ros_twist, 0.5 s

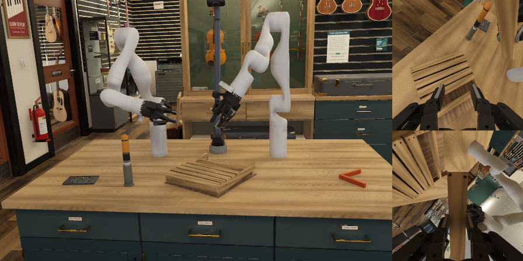R 394 -167 294, -1 96 -29, -66 21 72, 31. L 429 32 279, 12 -57 -81, -80 -54 25, 49. Camera 2002 176 633, -96 -14 -24, -14 99 -4

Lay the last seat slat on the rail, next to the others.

right_twist: {linear: {x: 0.000, y: 0.111, z: 0.004}, angular: {x: 0.25, y: 0.65, z: -0.14}}
right_gripper: {position: 0.022}
left_twist: {linear: {x: 0.061, y: 0.019, z: 0.033}, angular: {x: -0.50, y: 0.40, z: 0.34}}
left_gripper: {position: 0.049}
